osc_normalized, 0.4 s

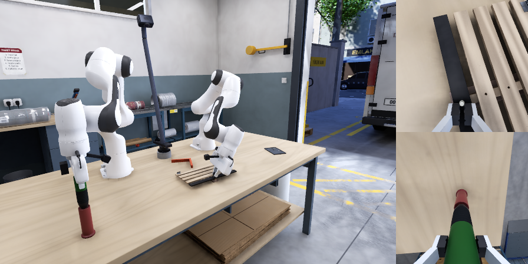R 526 -661 970, 0 0 -100, 99 -12 0, 37. L 527 -3 798, -19 -45 -87, -92 38 0, 6. Camera 1359 -818 1316, -74 63 -23, 65 76 -3

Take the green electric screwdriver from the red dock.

[0.000, 0.000, 0.000, 0.000, 0.000, 0.000, 1.00, 0.000, 0.000, 0.000, 0.000, 0.000, 0.000, 0.48]
